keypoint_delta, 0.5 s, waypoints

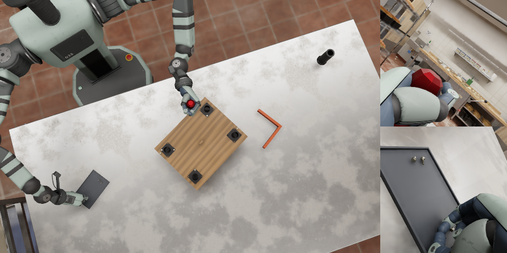R -494 1417 -97, -5 100 2, 94 5 -33, 0, tips 15 34 91, 16 45 92, 6 37 55, -8 35 50. L -21 1045 191, -37 -9 -92, -93 9 37, 0, tips 30 -55 85, 16 -29 60, 5 -28 60, -8 -25 56. Base. Camera 1418, 0 99 15, 100 0 0

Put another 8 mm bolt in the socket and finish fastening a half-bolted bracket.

R504478506502501498503501500t500503498i500497498m500500500r500500500 L500499500499501500499501500t498495498i501491485m499490490r499490488 B500500500
